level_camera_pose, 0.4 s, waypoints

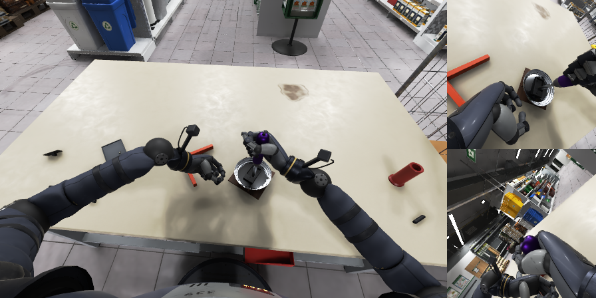R 40 393 320, -100 -10 -2, -2 -7 100, 0, tips 35 61 104, 20 36 72, 6 35 71, -9 32 64, -22 31 61. L 2 533 282, 72 50 -48, -17 -55 -82, 4, tips 18 -34 106, 18 -61 108, 6 -43 74, -10 -41 66, -22 -39 60. Base. Camera 1360, 0 80 60, 100 0 0
R510598330400490498498493600000t500500500i500500500m500500500r500500500l500500500 L501633320572550452483445418004t500500500i500500500m500500500r500500500l500500500 B500500500

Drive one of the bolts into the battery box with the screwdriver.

R510601330400491498498493600000t500511493i501509481m501507481r499511488l499511488 L501633320572550452483445418003t500499500l501500499
